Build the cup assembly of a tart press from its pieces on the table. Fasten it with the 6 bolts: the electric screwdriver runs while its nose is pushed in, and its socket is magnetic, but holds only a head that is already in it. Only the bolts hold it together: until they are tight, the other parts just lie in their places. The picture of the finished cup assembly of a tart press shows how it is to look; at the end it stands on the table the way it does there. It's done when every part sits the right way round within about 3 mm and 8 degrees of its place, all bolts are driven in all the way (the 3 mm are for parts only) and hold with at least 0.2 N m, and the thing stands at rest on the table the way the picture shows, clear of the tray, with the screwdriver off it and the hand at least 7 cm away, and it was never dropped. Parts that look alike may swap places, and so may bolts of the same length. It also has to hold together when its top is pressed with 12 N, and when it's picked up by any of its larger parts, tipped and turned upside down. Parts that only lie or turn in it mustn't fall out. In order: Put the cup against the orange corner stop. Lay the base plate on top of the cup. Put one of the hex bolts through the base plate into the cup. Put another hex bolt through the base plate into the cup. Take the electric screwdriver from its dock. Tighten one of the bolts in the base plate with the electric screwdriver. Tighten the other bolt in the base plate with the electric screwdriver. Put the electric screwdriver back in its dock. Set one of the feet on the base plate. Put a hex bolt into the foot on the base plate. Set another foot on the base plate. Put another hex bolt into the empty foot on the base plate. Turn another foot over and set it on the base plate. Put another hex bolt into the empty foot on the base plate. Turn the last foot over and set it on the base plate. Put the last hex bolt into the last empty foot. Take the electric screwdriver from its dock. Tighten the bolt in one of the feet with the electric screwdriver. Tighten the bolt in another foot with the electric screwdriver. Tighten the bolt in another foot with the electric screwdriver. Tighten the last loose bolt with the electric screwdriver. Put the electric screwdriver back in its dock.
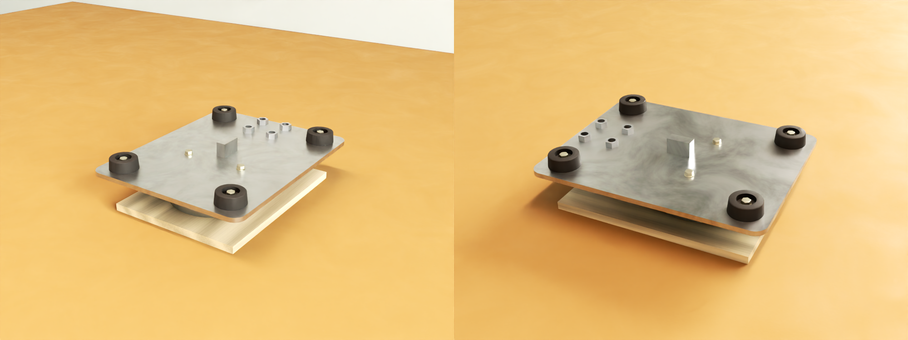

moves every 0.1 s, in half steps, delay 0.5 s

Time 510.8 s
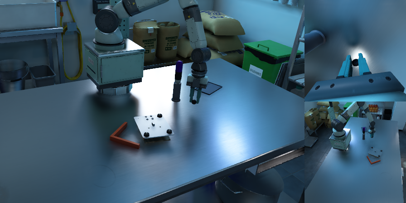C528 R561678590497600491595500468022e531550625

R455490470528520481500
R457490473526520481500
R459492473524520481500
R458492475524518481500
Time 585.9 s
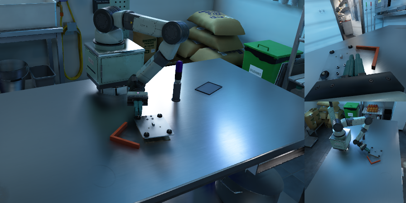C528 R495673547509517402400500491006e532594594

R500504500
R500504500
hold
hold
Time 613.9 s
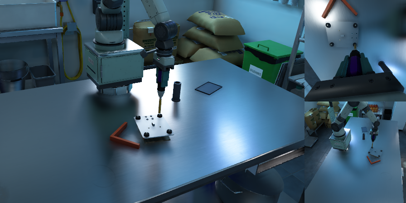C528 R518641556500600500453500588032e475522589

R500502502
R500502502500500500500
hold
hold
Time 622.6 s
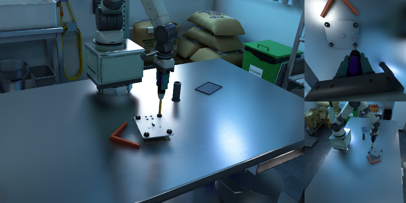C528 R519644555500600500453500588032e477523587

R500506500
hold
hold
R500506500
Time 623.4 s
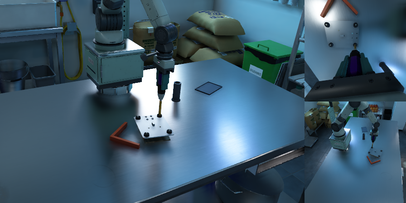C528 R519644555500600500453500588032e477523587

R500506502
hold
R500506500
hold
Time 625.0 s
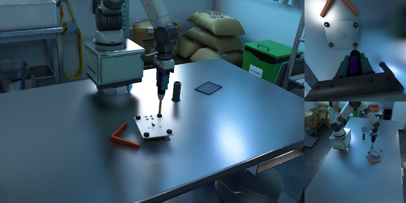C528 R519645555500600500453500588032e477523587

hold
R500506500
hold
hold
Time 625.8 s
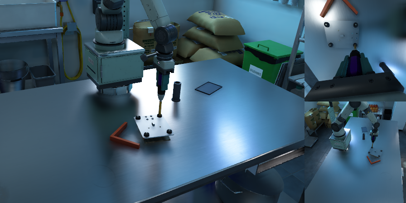C528 R519645555500600500453500588032e477524587

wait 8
Re494504491
hold
hold
hold
hold
hold
hold
hold
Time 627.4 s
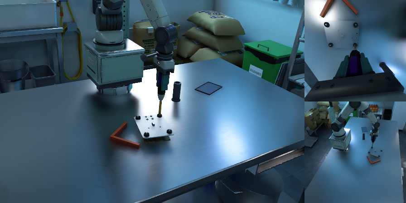C528 R519645555500600500453500588032e476524586

hold
hold
hold
hold
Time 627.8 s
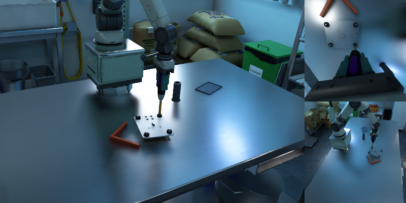C528 R519645555500600500453500588032e476524586

hold
hold
hold
hold
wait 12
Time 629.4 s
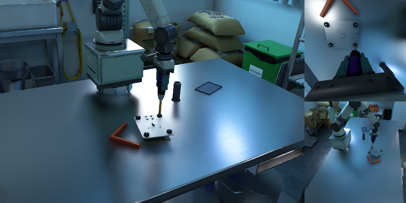C528 R519645555500600500453500588032e476524586

hold
hold
hold
hold
hold
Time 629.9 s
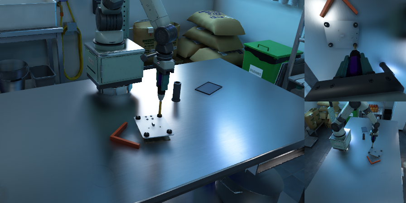C528 R519645555500600500453500588032e476524586

hold
hold
hold
hold
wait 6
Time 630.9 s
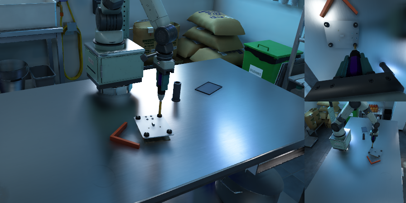C528 R519645555500600500453500588032e476524586

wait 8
R500498500
R500490500
R500482500
R500474500
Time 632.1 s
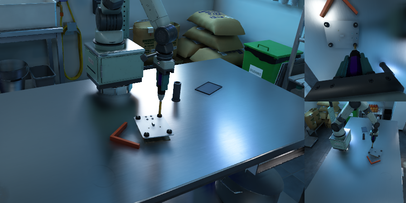C528 R519645555500600500453500588032e476524586

R495476497
R486488491
R463490480
R441488467
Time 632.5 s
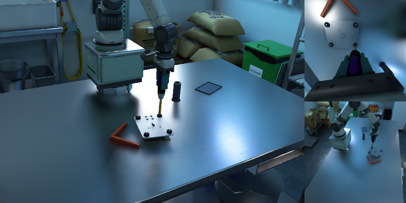C528 R519644556500600500453500588032e476523586

R432490461
R434490462
R452492474
R474496486
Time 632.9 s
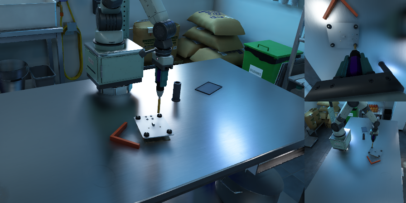C528 R516640554500600500453500588032e473522588

R489498494
hold
hold
hold
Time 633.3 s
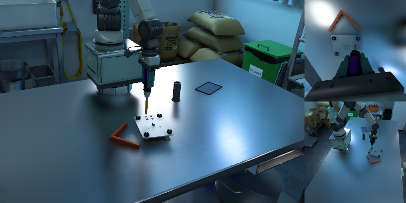C528 R502638546500600500453500588032e465520587

hold
hold
hold
hold
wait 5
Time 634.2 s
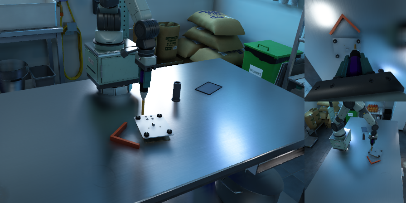C528 R500638545500600500453500588032e463520587

hold
hold
R500498502
R493498505
R486500509
R479506514
R474510517
R481508512
R493504503
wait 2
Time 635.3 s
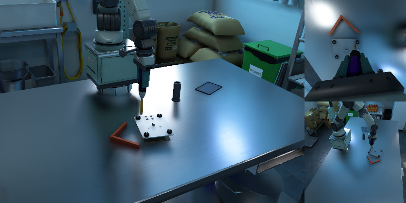C528 R498639547500600500453500588032e462519588

hold
hold
hold
hold
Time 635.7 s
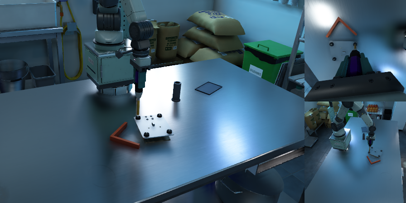C528 R494641549500600500453500588032e461519588

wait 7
R500500500
R500502500
R500502502
R500502502
R500502500
hold
R502502498
R500502500
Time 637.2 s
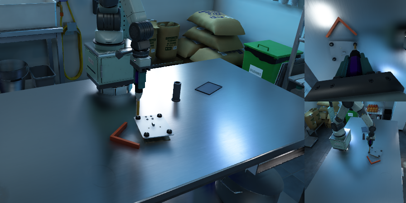C528 R494641549500600500453500588032e461519588

R500502500
R500500500
R500502500
hold
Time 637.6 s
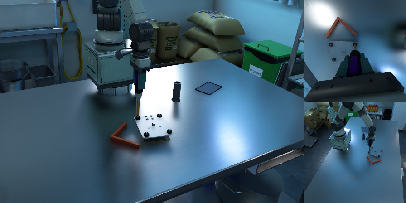C528 R494642549500600500453500588032e461519587

hold
hold
hold
hold
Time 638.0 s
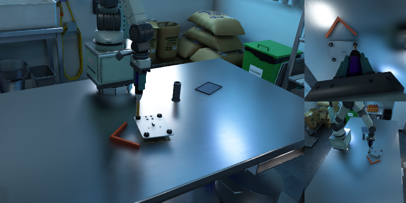C528 R495643549500600500453500588032e461520587

hold
hold
hold
hold
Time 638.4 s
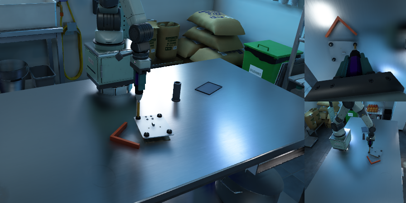C528 R495643549501600500453500588032e461520587

hold
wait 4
R500500500
R500500498
hold
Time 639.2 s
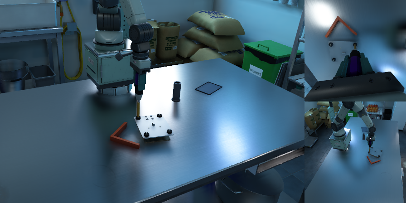C528 R495643549501600500453500588032e461520587

R502500498
R503500496
hold
R503500496
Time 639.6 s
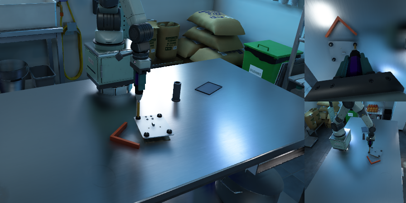C528 R495643549501600500453500588032e461520587

hold
hold
hold
hold
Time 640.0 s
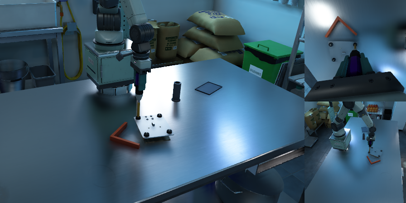C528 R495643548500600501453499588032e462520586

hold
hold
hold
hold
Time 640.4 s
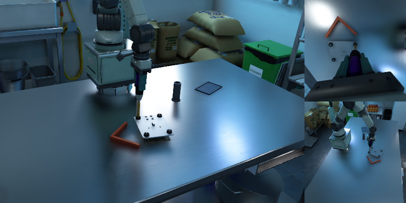C528 R495643548500600501453499588032e462521586

hold
hold
hold
hold
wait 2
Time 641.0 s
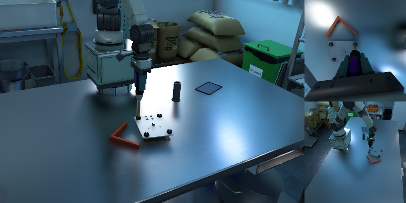C528 R495643548500600501453499588032e462521586

hold
R498498500
R498500502
R498500502
R497500504
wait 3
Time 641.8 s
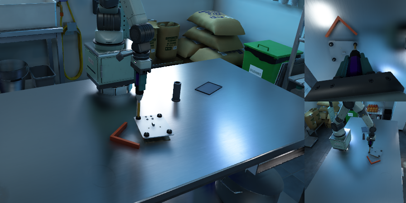C528 R495643548501600501453500588032e462520586

hold
hold
hold
hold
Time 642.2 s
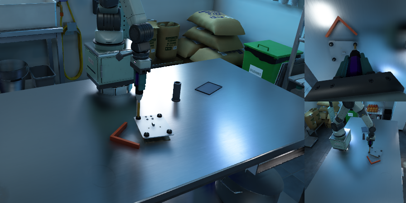C528 R495643549501600500453501588032e461520587

R498504500
hold
R498506500
hold
hold
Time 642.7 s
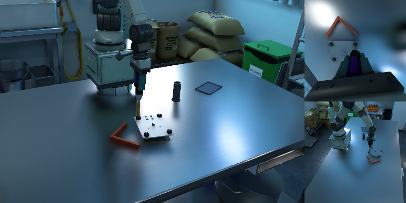C528 R495643549501600500453501588032e461520587

R500504502
R500506502
hold
R498506500
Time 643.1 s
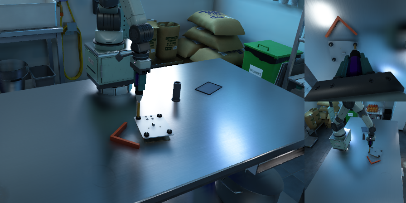C528 R495643548501600500453501588032e461520586

hold
hold
R500506500
hold
